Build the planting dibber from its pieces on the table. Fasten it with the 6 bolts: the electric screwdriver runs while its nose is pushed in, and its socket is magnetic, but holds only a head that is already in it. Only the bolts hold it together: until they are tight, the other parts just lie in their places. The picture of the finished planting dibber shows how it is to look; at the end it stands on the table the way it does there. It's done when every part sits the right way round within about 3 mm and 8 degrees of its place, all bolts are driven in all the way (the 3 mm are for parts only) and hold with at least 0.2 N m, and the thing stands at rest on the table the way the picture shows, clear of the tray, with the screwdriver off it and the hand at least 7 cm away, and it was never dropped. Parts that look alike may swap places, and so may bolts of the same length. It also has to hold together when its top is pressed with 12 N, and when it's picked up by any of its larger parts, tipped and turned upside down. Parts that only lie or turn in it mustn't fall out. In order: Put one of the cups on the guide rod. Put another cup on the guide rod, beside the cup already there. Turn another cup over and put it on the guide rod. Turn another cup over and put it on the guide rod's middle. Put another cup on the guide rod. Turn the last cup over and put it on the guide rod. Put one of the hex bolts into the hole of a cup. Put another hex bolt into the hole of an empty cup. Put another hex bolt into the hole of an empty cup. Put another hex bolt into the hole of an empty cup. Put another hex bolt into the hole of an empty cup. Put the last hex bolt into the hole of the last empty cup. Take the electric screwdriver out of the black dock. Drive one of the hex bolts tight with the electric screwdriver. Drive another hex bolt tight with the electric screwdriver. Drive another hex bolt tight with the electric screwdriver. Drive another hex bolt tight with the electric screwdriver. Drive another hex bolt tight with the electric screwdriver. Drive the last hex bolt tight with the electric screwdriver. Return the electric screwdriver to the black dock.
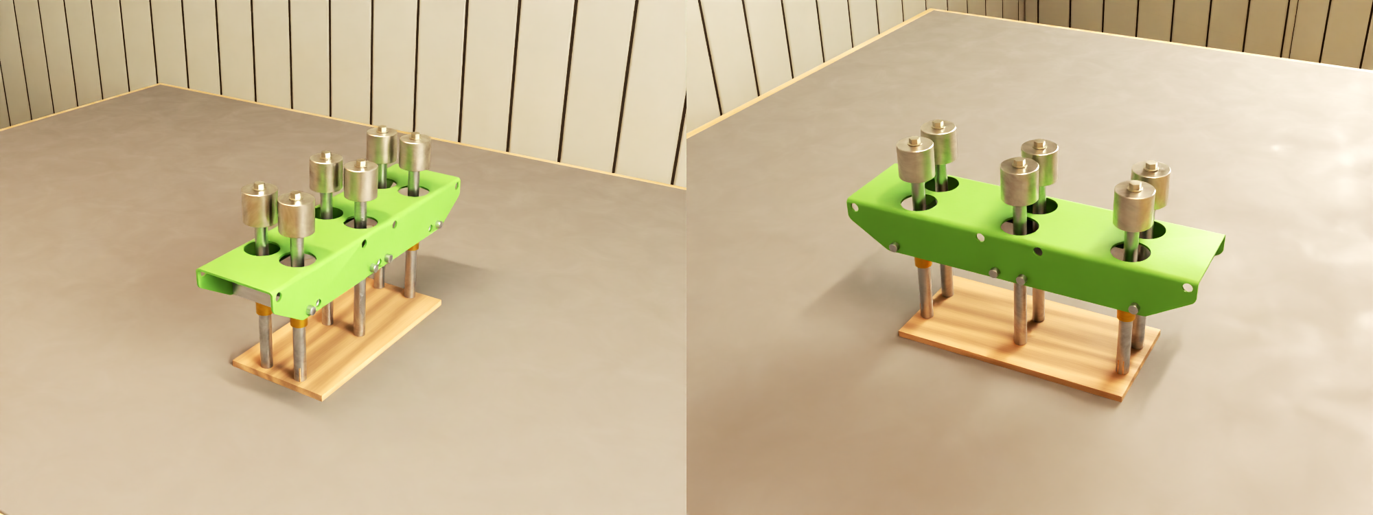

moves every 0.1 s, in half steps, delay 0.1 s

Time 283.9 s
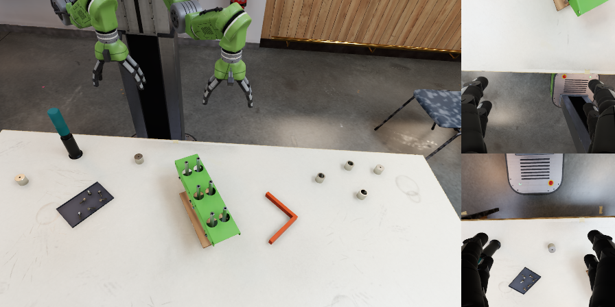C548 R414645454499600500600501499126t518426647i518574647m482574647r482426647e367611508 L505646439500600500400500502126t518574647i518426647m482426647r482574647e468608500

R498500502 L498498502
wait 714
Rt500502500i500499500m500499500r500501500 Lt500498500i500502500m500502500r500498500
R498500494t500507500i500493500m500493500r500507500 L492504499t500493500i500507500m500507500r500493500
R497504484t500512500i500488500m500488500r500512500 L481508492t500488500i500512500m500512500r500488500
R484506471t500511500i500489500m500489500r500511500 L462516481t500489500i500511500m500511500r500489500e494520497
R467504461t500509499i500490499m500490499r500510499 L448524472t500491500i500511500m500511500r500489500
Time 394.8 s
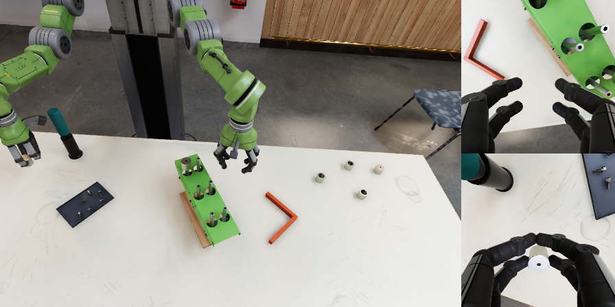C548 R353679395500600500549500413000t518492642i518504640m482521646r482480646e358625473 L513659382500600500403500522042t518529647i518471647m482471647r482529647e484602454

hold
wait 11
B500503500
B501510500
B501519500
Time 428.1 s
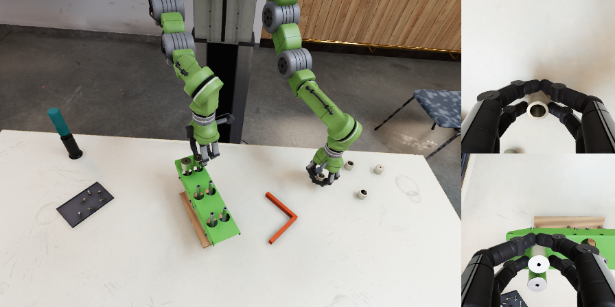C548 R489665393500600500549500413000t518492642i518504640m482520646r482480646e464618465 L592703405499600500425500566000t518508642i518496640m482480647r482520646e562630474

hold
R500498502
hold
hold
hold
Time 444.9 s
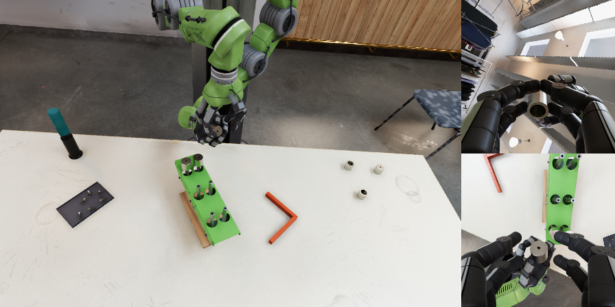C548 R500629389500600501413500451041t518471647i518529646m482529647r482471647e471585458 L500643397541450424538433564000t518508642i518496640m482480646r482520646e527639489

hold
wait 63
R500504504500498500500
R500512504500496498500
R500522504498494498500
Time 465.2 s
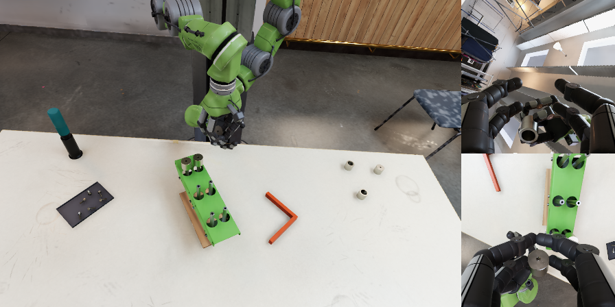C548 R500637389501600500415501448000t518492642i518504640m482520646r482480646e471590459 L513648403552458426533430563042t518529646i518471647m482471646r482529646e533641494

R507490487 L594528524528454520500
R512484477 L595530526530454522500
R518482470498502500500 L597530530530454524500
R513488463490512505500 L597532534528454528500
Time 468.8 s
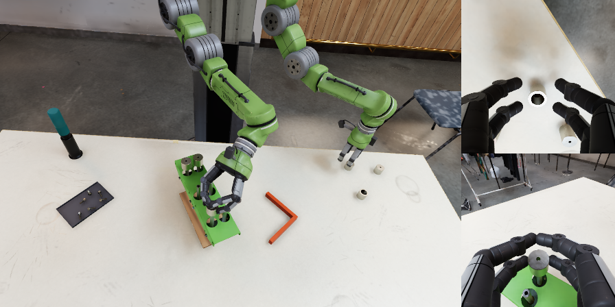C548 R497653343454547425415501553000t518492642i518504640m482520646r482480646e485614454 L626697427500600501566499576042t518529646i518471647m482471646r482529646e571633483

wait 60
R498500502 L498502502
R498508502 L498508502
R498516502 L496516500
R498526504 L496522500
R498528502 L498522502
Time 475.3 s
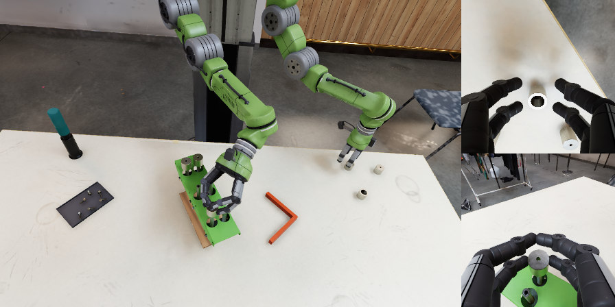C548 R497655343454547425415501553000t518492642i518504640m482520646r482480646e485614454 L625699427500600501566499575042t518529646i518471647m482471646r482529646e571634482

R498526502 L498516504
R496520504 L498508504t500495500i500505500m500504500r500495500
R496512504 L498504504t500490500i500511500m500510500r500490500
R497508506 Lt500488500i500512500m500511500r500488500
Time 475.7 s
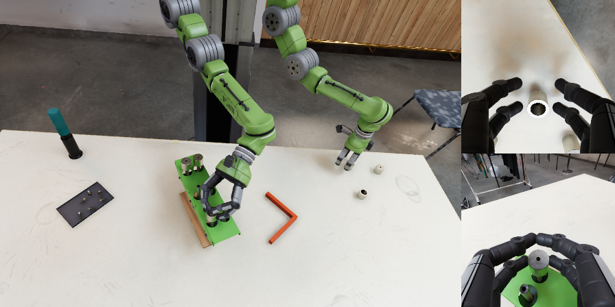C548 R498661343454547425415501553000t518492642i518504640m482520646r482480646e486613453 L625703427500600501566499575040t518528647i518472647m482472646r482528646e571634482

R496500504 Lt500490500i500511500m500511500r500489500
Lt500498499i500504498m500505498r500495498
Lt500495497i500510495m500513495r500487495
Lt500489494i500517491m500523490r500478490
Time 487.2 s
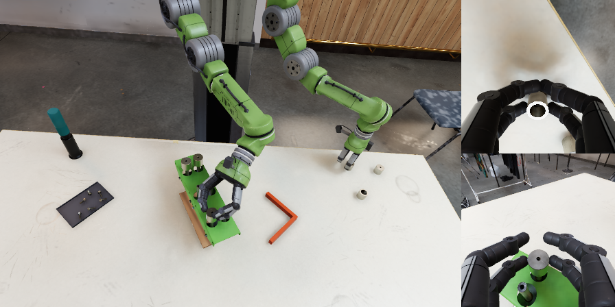C548 R497662343454547425415501553025t518478645i518519645m482523646r482477646e485614453 L625703427500600501566499576000t518508642i518496640m482480646r482520646e571635483

Rm500505501r500495501
Rm500501500
hold
R501490508r500501500 L498488500
R505482514 L498476500
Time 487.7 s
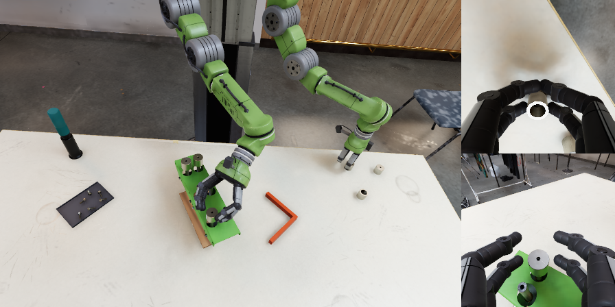C548 R497662344454547425415501553041t518472647i518528647m482530647r482470647e485614453 L625703427500600501566499576000t518508642i518496640m482480646r482520646e571635483

R512470519 L492464495498500498500
R514460523502498500500 L481460486496502496500
R517450531514494503500 L460464475491508489500
R519446541530488503500 L437472469486514479500
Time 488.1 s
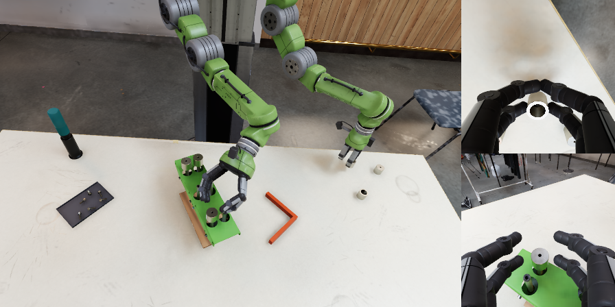C548 R500656347455549425414499552041t518472647i518528647m482529647r482471647e485615456 L623696425502600499566499575000t518508642i518496640m482480646r482520646e569634483

R518440553545482504500 L421480466479520466500
R515440563555474505500 L413486465474526456500
R518446571559468505500 L407486468472530452500
R522454576560464503500 L405484470470530450500
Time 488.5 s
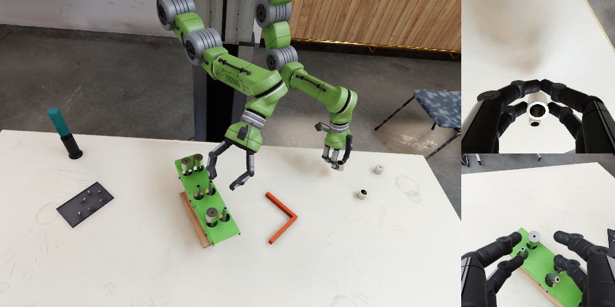C548 R505644359464570439408482534041t518471647i518528647m482529647r482471647e484612460 L607692417527594481577491564000t518508642i518496640m482480646r482520646e555639494

R523462578558462499500 L404480474470530448500
R521466579558460495500 L400476478472530448500
R519474581556456493500 L398474482472528448500
R519476583553454490500 L395474487469528446500
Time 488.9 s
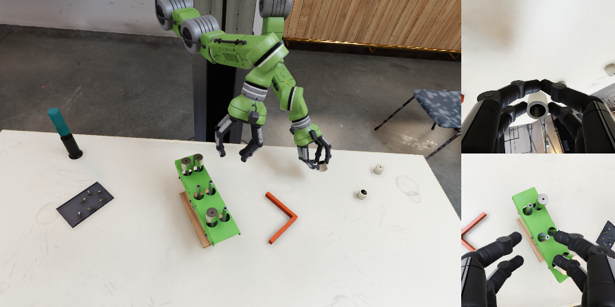C548 R510637376479591463403476496041t518471647i518528647m482529647r482471647e482603460 L587687410552573455582472550000t518508642i518496640m482480646r482520646e547641514

R515488583549456486500 L395474489469528446500
R512496577545458484500 L397472489469526446500
R510506569537466485500 L397468491469522446500
R507512558527476488500 L395462493469522446500
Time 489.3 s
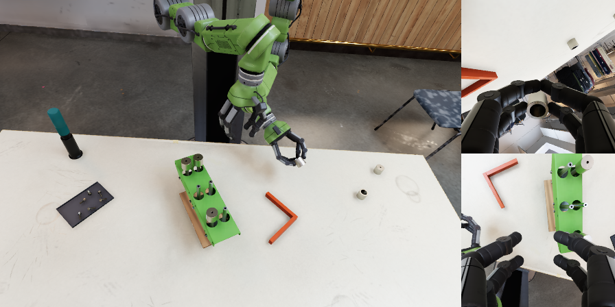C548 R515635394496599491409492460041t518471647i518528647m482529647r482471647e479595462 L565680407564537432575450543000t518508642i518496640m482480646r482520646e553643521

R503518538515486493500 L400458498467520447500
R502520524508494497500e495500506 L402454506465518447500
R501512512504498500500 L404454510464514449500
L406454510464512449500
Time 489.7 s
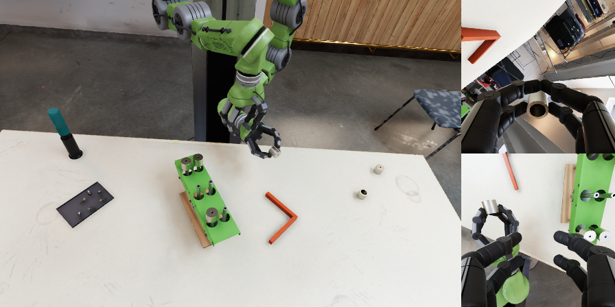C548 R516639401501600500413501451041t518471647i518528647m482529647r482471647e476595465 L544669407560496420559435548000t518508642i518496640m482480646r482520646e554645513

L408452508464510453500
L412452507466508459500
L424454504473504468500
L436462503482502479500
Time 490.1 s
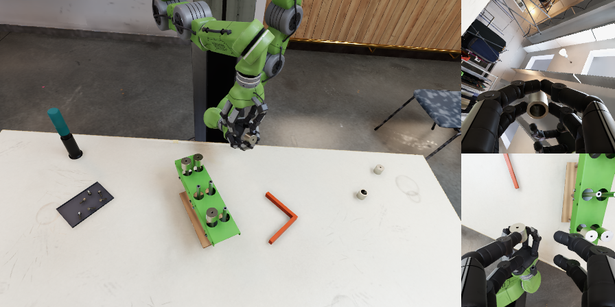C548 R516639401501600501413501451041t518471647i518528647m482529647r482471647e476595465 L525658409547459422541432561000t518508642i518496640m482480646r482520646e546647504

L452470502489502489500
L466478501
L482486499
hold
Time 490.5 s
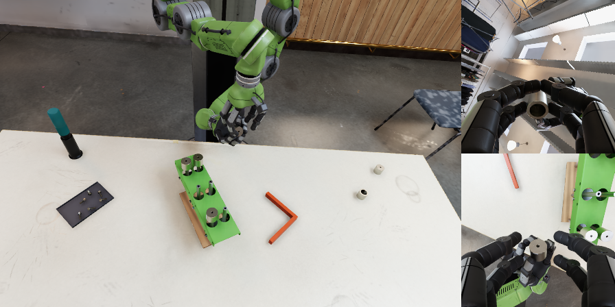C548 R516639401501600501413501451041t518471647i518528647m482529647r482471647e476595465 L515653409543450425537434565000t518508642i518496640m482480646r482520646e540647500

hold
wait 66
R498502502
R498508500500498500500
R498516500
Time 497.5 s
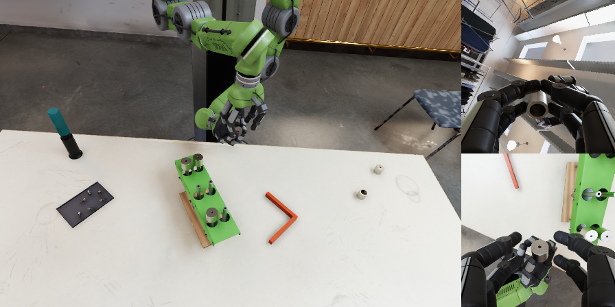C548 R516639401501600501413501451041t518471647i518528647m482529647r482471647e476595465 L515652409543450425537434565000t518508642i518496640m482480646r482520646e540647499

R498524500498498500500
R498528500498498500500
R498522502500498500500
R500514502t500503500i500496500m500496500r500504500
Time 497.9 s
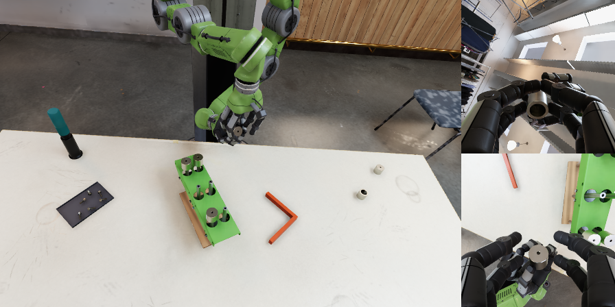C548 R515645400500600500414501450041t518471647i518528647m482529647r482471647e476598465 L515652409543450425537434565000t518508642i518496640m482480646r482520646e540647499

R500508502t500509500i500490500m500491500r500510500
R500504502t500512500i500487500m500488500r500513500
Rt500511500i500489500m500488500r500511500
Rt500503498i500493497m500493497r500507497
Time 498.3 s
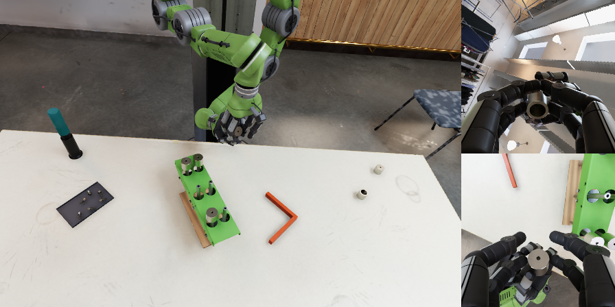C548 R516647400501600501414501449025t518479647i518521647m482522647r482478647e476599465 L515652409543450425537434565000t518508642i518496640m482480646r482520646e540647499

Rt500506497i500488494m500485494r500516493
Rt500511494i500481490m500476489r500525488
Rt500512494i500483491m500474488r500526488
R498498502t500507496i500490495m500475489
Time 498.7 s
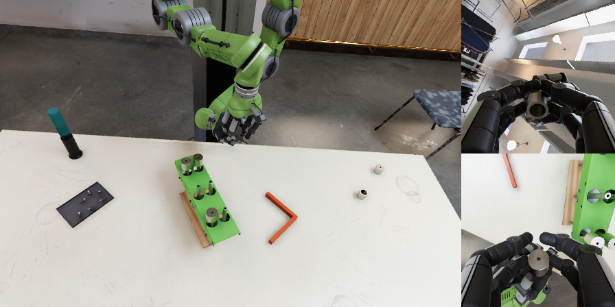C548 R516647400501600501414501449002t518489643i518506642m482521646r482480646e476599465 L515652409543450425537434565000t518508642i518496640m482480646r482520646e540647499

hold
hold
hold
hold
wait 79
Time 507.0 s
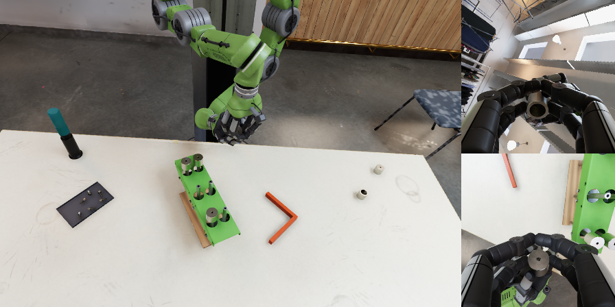C548 R515647400501600501414501449000t518491642i518503640m482521646r482480646e476599465 L515652409543450425537434565000t518508642i518496640m482480646r482520646e540647499

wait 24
Lt500497499i500505499m500522491r500478491
Lt500505501i500495502m500513495r500488495
Lt500515504i500482506m500499500r500502500
Lt500519504i500475506m500492501r500509501
Lm500491501r500510501
Lt500508501m500492500
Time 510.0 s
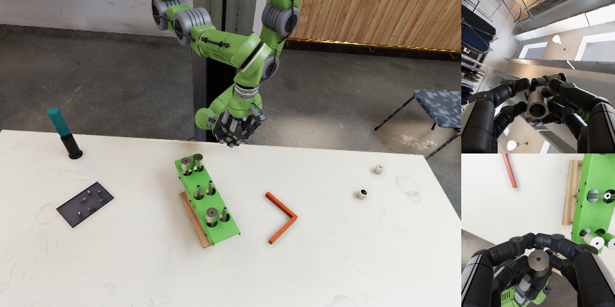C548 R515647400501600501414501449000t518491642i518503640m482521646r482480646e476599465 L515652409543450425537434565030t518524646i518478646m482476646r482524646e540647499

Lm500497500r500503500
hold
L499502506
L493508513
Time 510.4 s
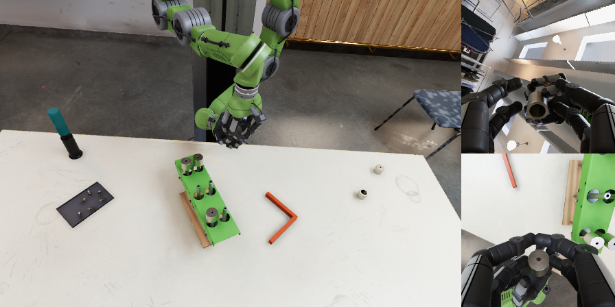C548 R515647400501600501414501449000t518491642i518503640m482521646r482480646e476599465 L515652409543450425537434565042t518529646i518471647m482470647r482530647e540647499

L496514518500498500500
L506524522502496500500
L522534522504488504500
L540540517511476507500
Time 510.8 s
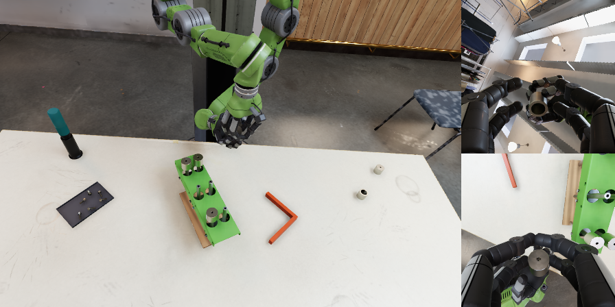C548 R515647400501600501414501449000t518491642i518503640m482521646r482480646e476599465 L516657412545451425536433565042t518529646i518471647m482471647r482530647e539647499

L549538514519464512500
L557536513526454518500
R500496500 L559532513528448522500
R505492494 L559530511530446524500
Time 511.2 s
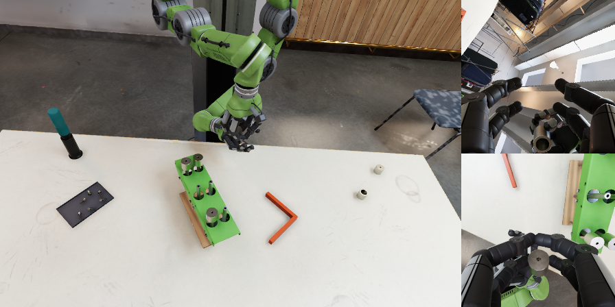C548 R515647400501600501414501449000t518491642i518503640m482521646r482480646e476599465 L528666415568467435525427563042t518529646i518471647m482471647r482530647e537647498

R509488485 L559528509530448528500
R514482477498502500500 L559524507529450530500
R511480469494508504500 L563522507529450532500
R501482464487520511500 L567522504527452536500
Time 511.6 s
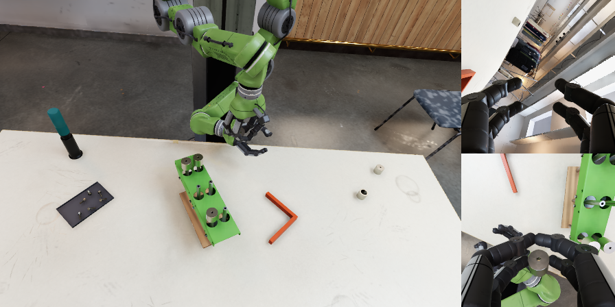C548 R518644396500600500413500450000t518491642i518503640m482521646r482480646e478597462 L541673418592494460518418554042t518529646i518471647m482471647r482530647e534646493

R487488459479532516500 L569522504525454540500
R470494456470540521500 L573520506524456542500
R458500457464546521500 L575516508522460544500
R449506462457548520500 L581514507518462547500
